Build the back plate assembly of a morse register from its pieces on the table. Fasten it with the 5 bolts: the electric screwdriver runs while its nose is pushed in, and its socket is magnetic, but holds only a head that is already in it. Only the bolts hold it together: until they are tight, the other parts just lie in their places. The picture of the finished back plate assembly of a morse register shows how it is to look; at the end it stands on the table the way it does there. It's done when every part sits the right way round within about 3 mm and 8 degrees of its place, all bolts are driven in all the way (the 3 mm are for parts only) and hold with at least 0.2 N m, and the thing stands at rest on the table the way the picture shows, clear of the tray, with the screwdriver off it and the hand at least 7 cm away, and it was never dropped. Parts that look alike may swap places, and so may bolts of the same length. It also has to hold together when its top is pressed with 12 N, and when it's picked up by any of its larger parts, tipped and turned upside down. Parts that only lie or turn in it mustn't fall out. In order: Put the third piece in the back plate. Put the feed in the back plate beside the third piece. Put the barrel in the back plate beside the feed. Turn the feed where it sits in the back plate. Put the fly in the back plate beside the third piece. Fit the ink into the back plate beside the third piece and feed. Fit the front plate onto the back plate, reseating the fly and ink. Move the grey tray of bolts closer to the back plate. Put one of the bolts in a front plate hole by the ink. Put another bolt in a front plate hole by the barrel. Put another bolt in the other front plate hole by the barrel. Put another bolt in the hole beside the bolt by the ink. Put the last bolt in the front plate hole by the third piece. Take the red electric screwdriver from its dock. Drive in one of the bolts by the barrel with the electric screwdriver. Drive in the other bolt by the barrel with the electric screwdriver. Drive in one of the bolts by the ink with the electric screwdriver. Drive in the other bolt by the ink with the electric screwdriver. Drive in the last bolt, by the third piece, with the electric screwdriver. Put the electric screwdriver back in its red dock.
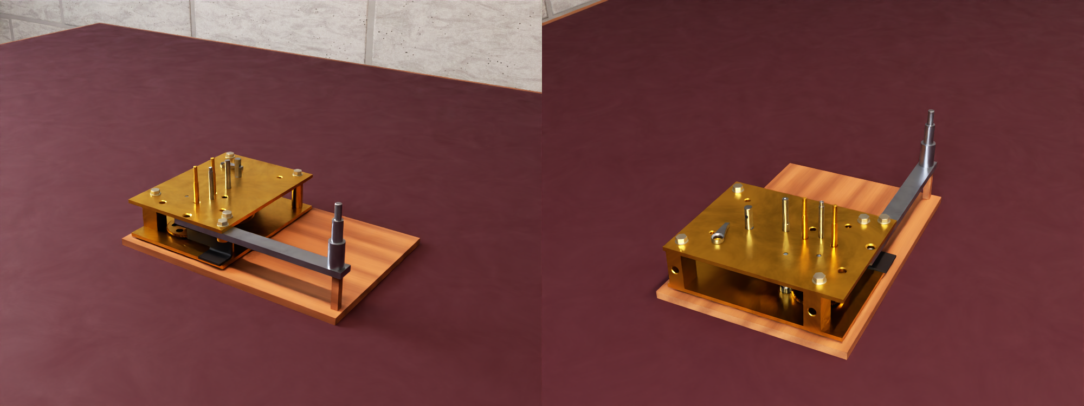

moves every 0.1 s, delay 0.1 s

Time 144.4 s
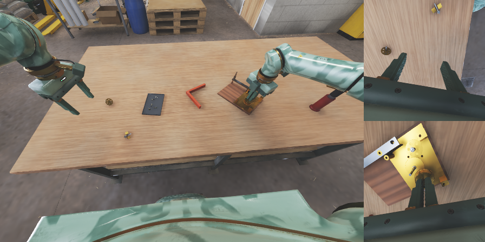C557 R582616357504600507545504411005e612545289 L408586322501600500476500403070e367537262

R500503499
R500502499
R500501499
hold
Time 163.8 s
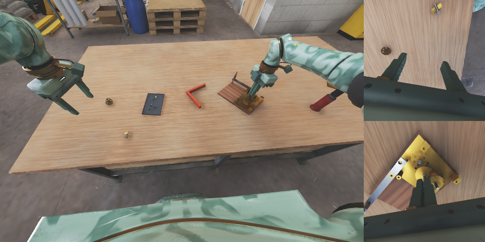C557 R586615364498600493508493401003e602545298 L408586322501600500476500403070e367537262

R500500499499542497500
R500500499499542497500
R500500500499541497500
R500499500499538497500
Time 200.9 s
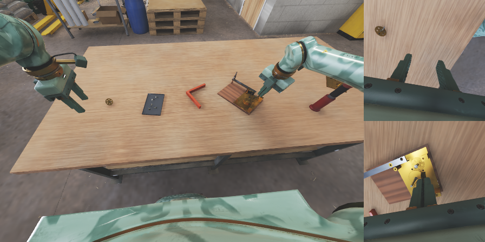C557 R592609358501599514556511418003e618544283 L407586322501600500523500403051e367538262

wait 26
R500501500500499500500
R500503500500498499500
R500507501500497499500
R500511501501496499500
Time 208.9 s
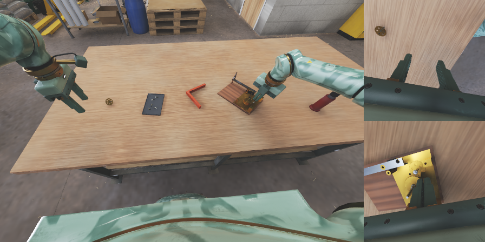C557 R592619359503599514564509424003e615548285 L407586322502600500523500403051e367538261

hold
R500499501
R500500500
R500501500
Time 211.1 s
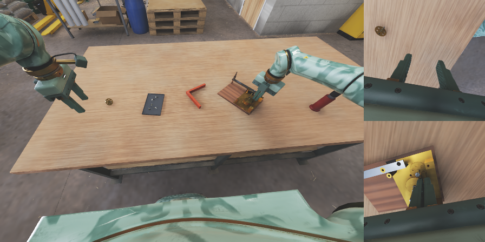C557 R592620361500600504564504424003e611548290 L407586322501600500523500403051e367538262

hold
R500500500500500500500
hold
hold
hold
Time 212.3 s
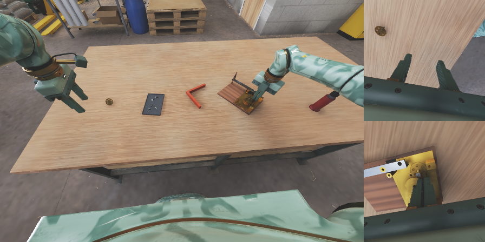C557 R593620361499600502569502427003e610548291 L407586322502600500523500403051e367538262

R500500500500489499500
hold
hold
hold
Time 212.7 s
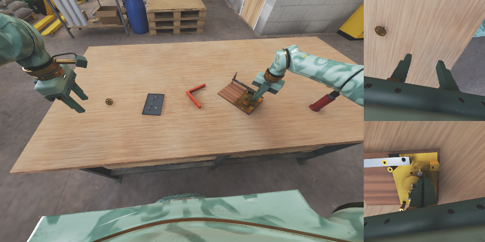C557 R592620361500600503579502439003e610548291 L407586322502600500523500403051e367538262

R501500499500503500500
R500500499500507500500
R500500499500507500500
hold
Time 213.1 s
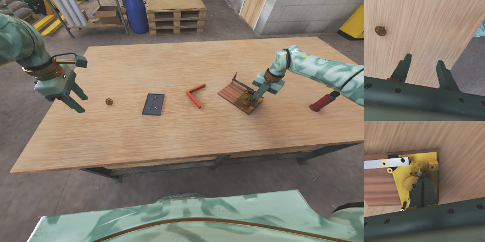C557 R593620361500600503576502435003e610548291 L407586322502600500523500403051e367538262

hold
hold
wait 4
R500500500500500500514
R500500500500500500512
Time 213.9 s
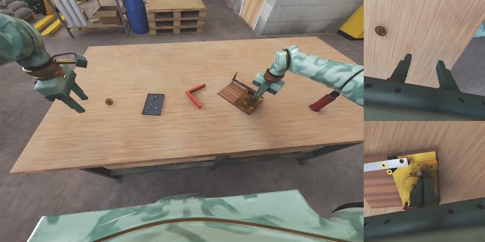C557 R592620361500600503574502433003e610548291 L407586322502600500523500403051e367538262

hold
R500499499
R500498499
R501496499
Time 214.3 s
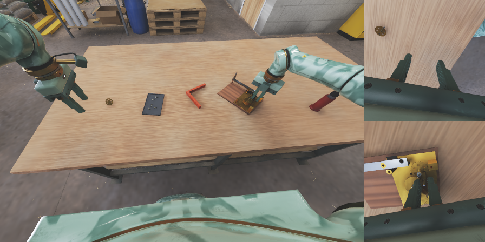C557 R592620361500600503574502433015e610548291 L407586322502600500523500403051e367538262

R500494500
R500490499
R500484499
R500478499
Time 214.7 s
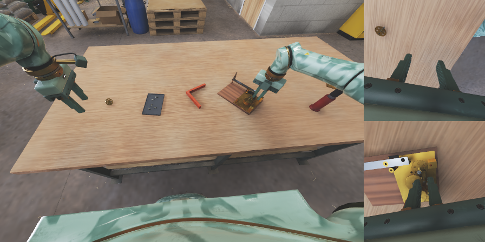C557 R593617361500600503574502433015e610547291 L407586322502600500523500403051e367538261

R500473500
R500472500
R500474500500500500540
R500480500500500500540
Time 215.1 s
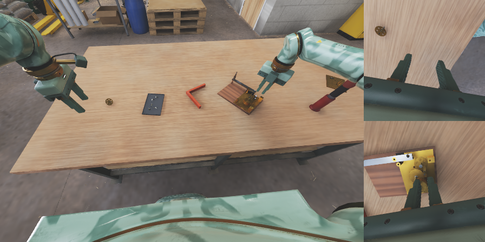C557 R592606361500600503574502433015e612542290 L407586322502600500523500403051e367538262

R500486500500500500540
R500494499500500500525
hold
hold
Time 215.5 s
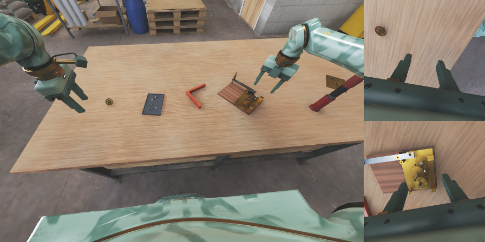C557 R593601361500600503574502433070e612539290 L407586322502600500523500403051e367538262

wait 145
L500500500500501501503
L499501503500503501500
L498503509500506500500
L495507518500510500500
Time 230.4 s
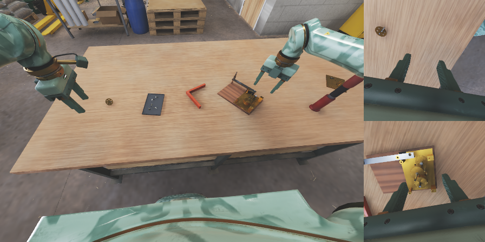C557 R593601361500600503574502433070e612540290 L407586322501600500521500402054e367538262

L493510527500515500500
L492513535501520500500e514508521
L490516541501524500500
L489517543501526500500
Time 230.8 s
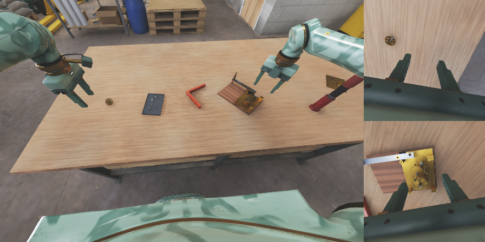C557 R593601361500600503574502433070e612539290 L404591333501600500500500400054e372541269

L489518544501526500500
L490519542501524501500
L492520537502521501500
L494521527502516501500
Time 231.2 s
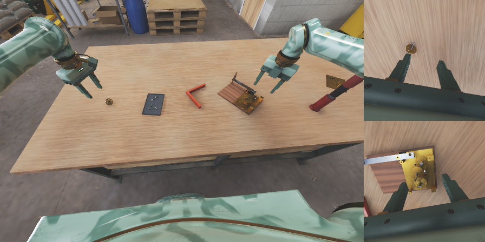C557 R593601361500600503574502433070e612539290 L400598351502600499464499407054e383547281

L496519518502511501500
L498515509501506500500
L499510504
L499505501
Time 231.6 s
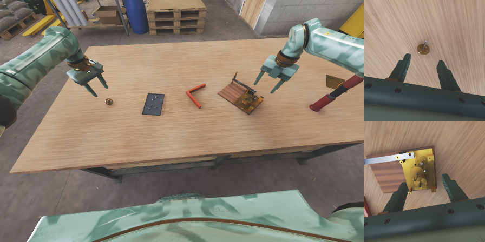C557 R593601361500600503574502433070e612539289 L398607360502600499448500415054e392551288

L500501500
hold
hold
hold
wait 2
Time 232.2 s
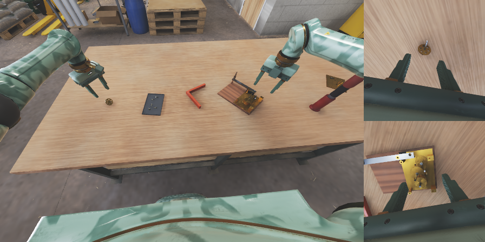C557 R593601361500600503574502433070e612539290 L398608360501600500448500415054e393552288

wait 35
L500500499
L500505499
L500511499
L500519500500501501500
L499525500
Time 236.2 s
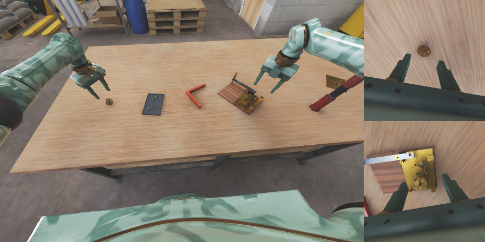C557 R593601361500600503574502433070e612539290 L398611360501600500448500415054e393553288

L499528499501501500500
L500526499
L500521499
L500515500
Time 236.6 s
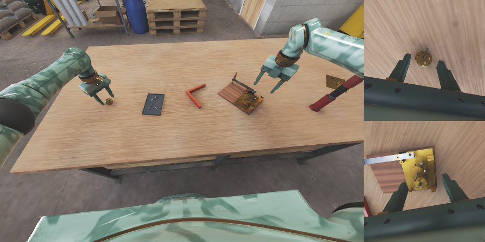C557 R593601361500600503574502433070e612539290 L398623360501600500446501416054e395558288

L501509500
L500505500
hold
hold
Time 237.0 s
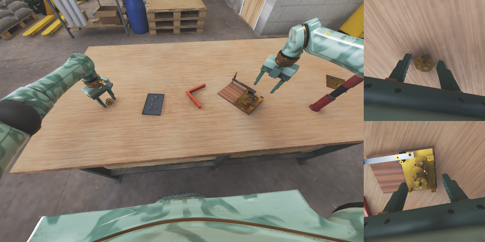C557 R593601361500600503574502433070e612539290 L398627360501600500446501416054e397560288

hold
L500499499500500500460
L500499500500500500460
L500499500500500500460
L501499500500500500490
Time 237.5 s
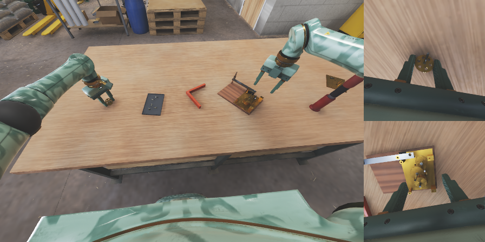C557 R593601361500600503574502433070e612539290 L398627360501600500446501416036e397560288

L500499499500500500490
L500499499500500500490
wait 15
R500498499
R500494500 L500495500
R500488500 L500488500
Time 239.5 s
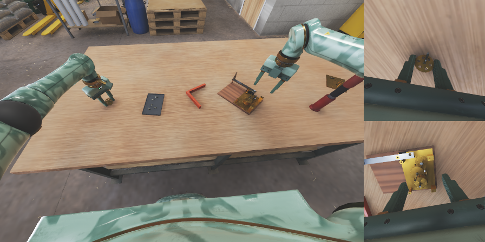C557 R593601361500600503574502433070e612539289 L398627360501600500446501416036e397560288

R500481499 L500480499
R500474498 L500474499
R500475499 L500475499
R500482500 L500481499
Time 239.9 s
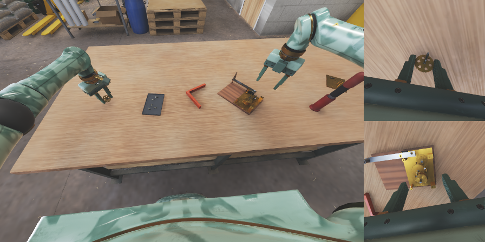C557 R593594361500600503574502433070e613536289 L398619360501600500446501416036e395557288

R500491500 L501490500
R500496500 L501496500
hold
R500499499 L500499499
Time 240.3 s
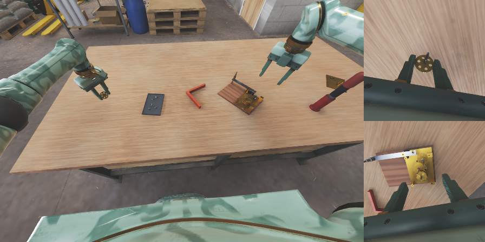C557 R593589361500600503574502433070e613534289 L398614360501600500446500416036e394555288

hold
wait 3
B501496500
B502487500
L501499500 B504477500
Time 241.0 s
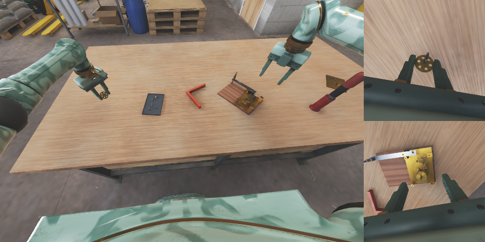C557 R593589361500600503574502433070e613534289 L398614360501600500446501416036e394555288

B506468500
B507458500
B508451500
B510443500
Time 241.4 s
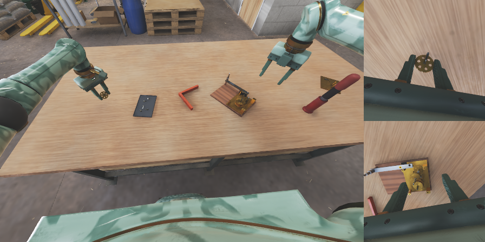C557 R593589361500600503574502433070e613534289 L398615360501600500446501416036e394555288

B511438500
B511435500
B512432500
B512431499
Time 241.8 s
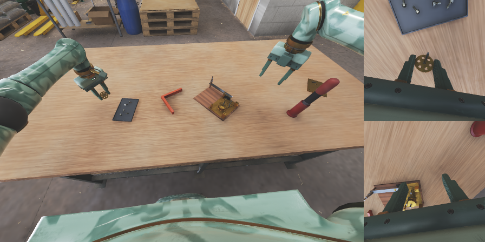C557 R593589361500600503574502433070e613534289 L398615360501600500446500416036e394555287

B512431499
B511435500
B510438500
B509443500
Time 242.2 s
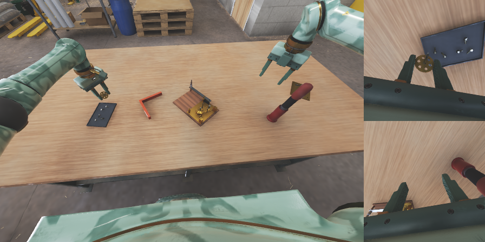C557 R592589361500600503574502433070e612534289 L398614360501600500446500416036e393555287

B509450500
B508458500
B506467500
B504477500
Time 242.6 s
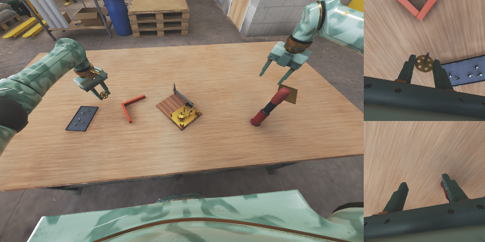C557 R592589361500600503574502433070e612534289 L398614360501600500446500416036e393555287

B502487500
hold
hold
hold
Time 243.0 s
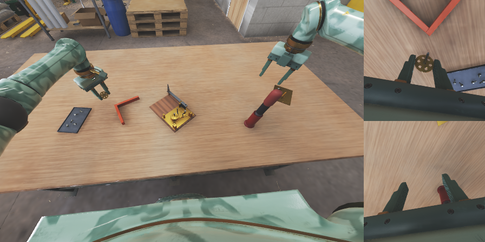C557 R592589361500600503574502433070e612534289 L398614360501600500446500416036e393555288

hold
hold
hold
hold
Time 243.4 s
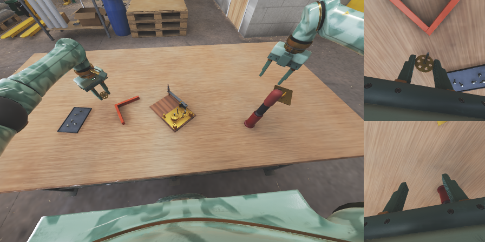C557 R593589361500600503574502433070e613534289 L398614360501600500446500416036e393555288

hold
hold
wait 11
R497499498500501501460 L500497499
R492498497500502502460 L500492499
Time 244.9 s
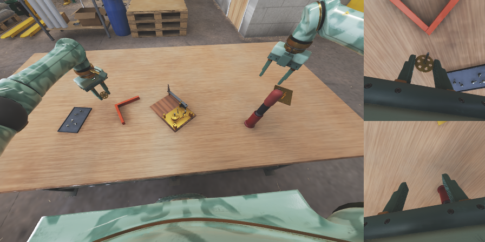C557 R592589361500600503574502433070e613534289 L398614360501600500446500416036e394555288

R483495494499503504460 L502484499
R470493489499505508486 L507477497500499499500
R460491485498508510500 L515475494500497499500
R453489482497510512500 L526477490500494498500
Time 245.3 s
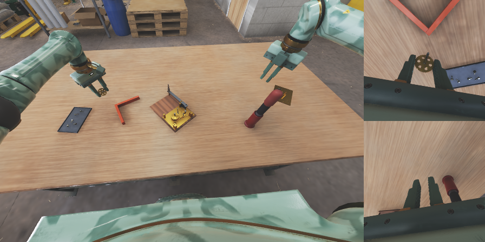C557 R583587358492600502569508428017e613534289 L400607359501600500447501415036e392553287

R448488481496510514500 L537481487499492497500
R446488480496510514500 L546487484499491496500
R447488481496510514500 L551491482499490496500
R446487481495510514500 L552492481499489496500
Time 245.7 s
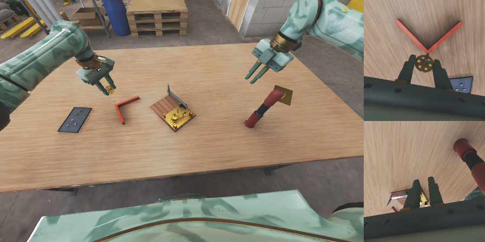C557 R561582350474596500555515418017e614537288 L417600354505600501458503409036e389551286

R446487481494510515500 L553491481499489495500
R446487481493510515500 L553491481499489495500
R447488481493510514500 L554491481499489495500
R447488481493509514500 L554491481498490495500
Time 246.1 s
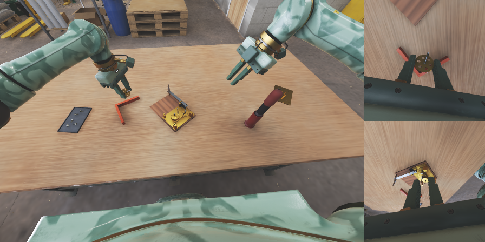C557 R539577342455589497539517410017e612541290 L439597346511599502474504404036e390550287

R447487481493509514500 L554491481498490495500
R447486482492509514500e487511510 L554491481498489496500
R448488483492508513500 L554491481498489496500
R452494485493506511500 L554491482498489496500
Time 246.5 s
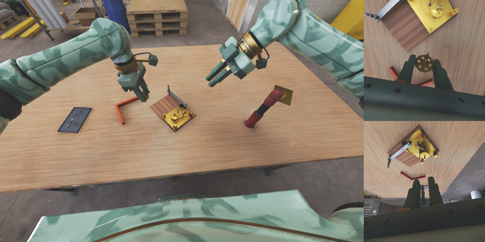C557 R517572335438579495524513404017e607546294 L461593338516599501489503401036e396547291

R459501488495504508500 L551492483499490496500
R468508491497503505500 L546492484499491496500
R477510495499502503500 L537493486499493496500
R486509497 L525495490499495497500
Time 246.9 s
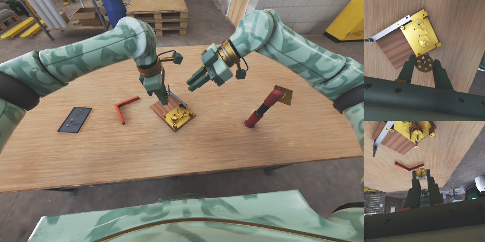C557 R501573331431572494517508402017e600552298 L482590331521598502504501400036e406545296

R493506499 L514497494
R497503499 L506499498500499499500
hold
hold
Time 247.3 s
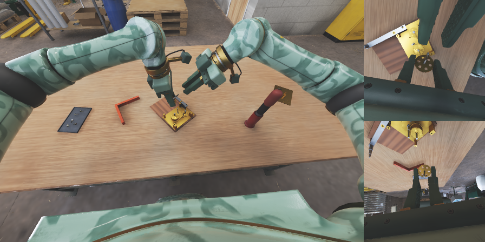C557 R498575330430571494517509402017e598554299 L488589329523597502508500400036e410544298

hold
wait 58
R500500500501499501500
R500500500504495501500
R500499499510490501500
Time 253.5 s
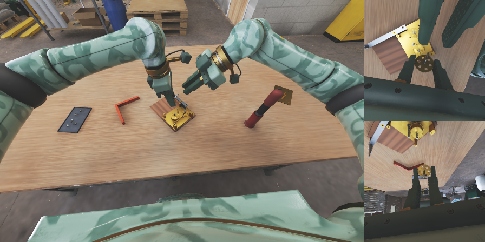C557 R498576330430571494518510402017e598554299 L488589329523597502507500400036e410544298

R500499499517482501500
R500499500524476502500
R500499500529471503500
R500500500531468503500
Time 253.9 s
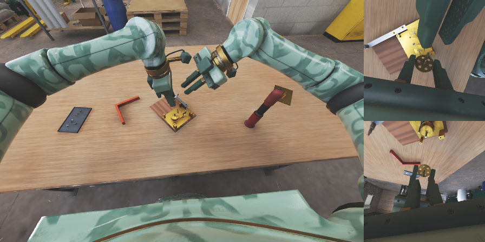C557 R498575330430571494544536418017e598553299 L488589329523597502507500400036e410544298

R500500500532466503500 L500499499
R500499500533466504500
R501499500533466504500
R501499500533467504500
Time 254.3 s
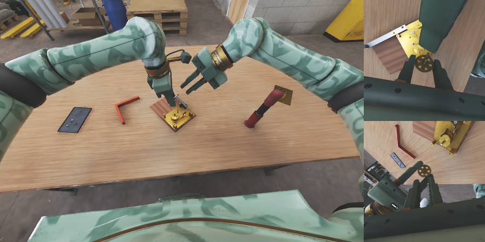C557 R498575330430571493569567473017e598552299 L488589329523597502507500400036e410544298

R500499500533467504500
R500500500532467504500
R500500500529470504500
R500500499525475503500
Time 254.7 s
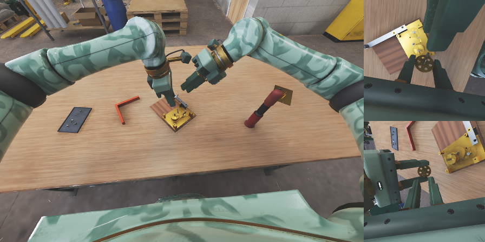C557 R498575330429570492563568539017e598552299 L487589329523597502507500400036e410544298

R500499499518482502500
R500499500511489502500
R500499500505495501500
hold
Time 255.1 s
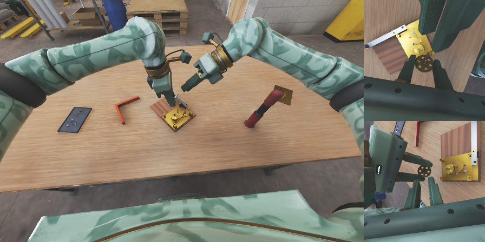C557 R498575330429570492548557567017e598551299 L487589329523597502507500400036e410544298

hold
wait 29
R498501499
R496504499
R493507498500500499500
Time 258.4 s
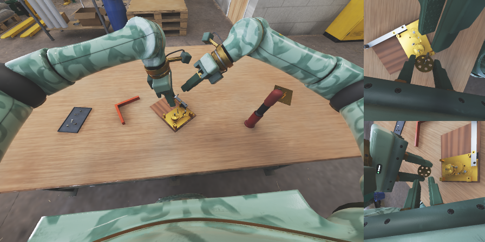C557 R498575330429570492548557567017e598551299 L487589329523597502507500400036e410544298

R490509498
R488510498500500499500
R488511498500500499500
R490510498
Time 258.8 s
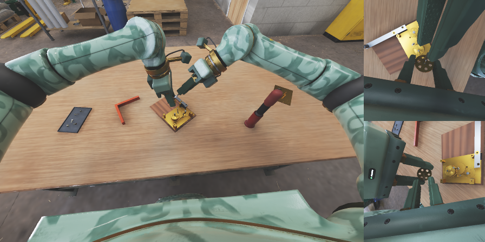C557 R494579330430571492549556567017e595553301 L487589329523597502507500400036e410544298

R493507498
R495504499
R497502499
hold
